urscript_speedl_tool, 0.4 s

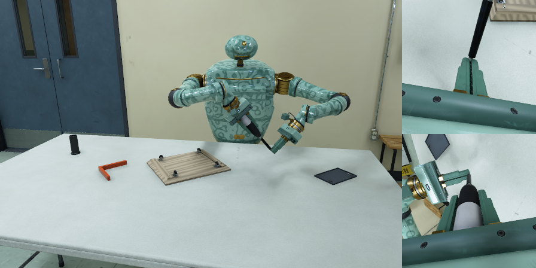R 204 370 1230, 64 76 12, -75 65 -14, 31. L 305 478 1248, -68 72 -13, -19 1 98, 2. Base. Camera 578, -1 30 95, 100 2 0

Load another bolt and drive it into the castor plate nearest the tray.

speedl(in_tool([0.001, -0.001, 0.004, 0.00, 0.00, 0.00]), a=5) # right
rq_move(253) # right
speedl(in_tool([0.000, 0.000, 0.000, 0.00, 0.00, 0.00]), a=5) # left
rq_move(255) # left
set_base([0.000, 0.000, 0.000])
